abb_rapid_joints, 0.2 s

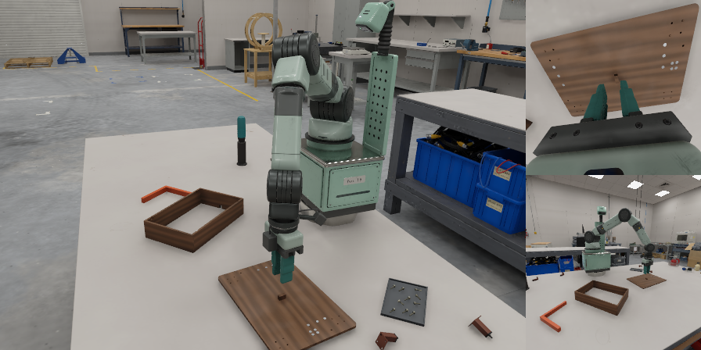R joints -42 56 12 92 -18 34 56, 339 377 82, 0 0 -100, -13 99 0, 26. Camera 673 1123 659, -33 -87 -37, -94 35 1
MoveAbsJ [-41.9,56.2,12.1,91.6,-18.0,34.3,56.2], vmax, fine, tool0;
g_MoveTo 26.1;

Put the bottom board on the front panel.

MoveAbsJ [-42.6,58.5,11.6,89.8,-18.2,33.4,56.4], vmax, fine, tool0;
